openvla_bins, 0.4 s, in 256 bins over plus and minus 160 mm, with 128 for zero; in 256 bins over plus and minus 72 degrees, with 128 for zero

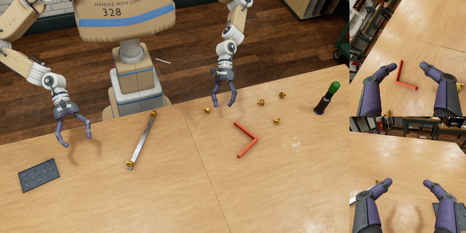R -362 85 1102, 40 91 -8, -89 36 -27, 69, tips 0 -43 146, 0 43 146. L 203 -54 1248, -7 100 -6, -72 0 70, 51, tips 0 35 146, 0 -32 146. Base. Camera 1131, 1 -59 -81

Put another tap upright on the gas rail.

128 128 128 128 128 128 141 128 128 128 128 128 128 124 127 149 126 180 136 0 128 112 124 128 143 123 128 128 128
